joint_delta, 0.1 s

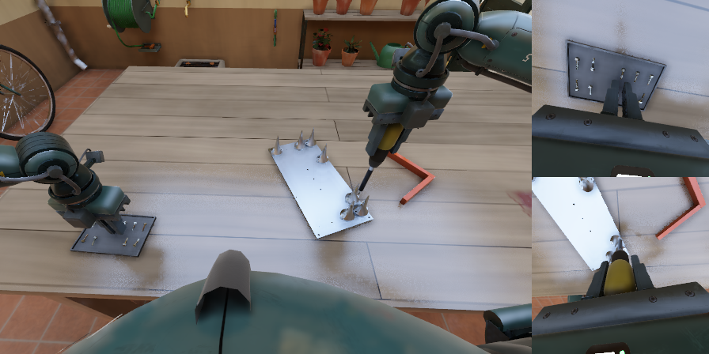R joints 92 62 -80 113 -86 100 51, 415 -276 178, 1 0 -100, 0 -100 0, 35. L joints 98 61 -118 115 -95 70 42, 396 278 27, 0 0 -100, -21 -98 0, 8. Torso joints 310. Base. Camera 107 -10 475, 66 -8 -75, -13 -99 0

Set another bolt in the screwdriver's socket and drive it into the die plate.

R501500501500500501500466 L500500500501500500499501 B500500500
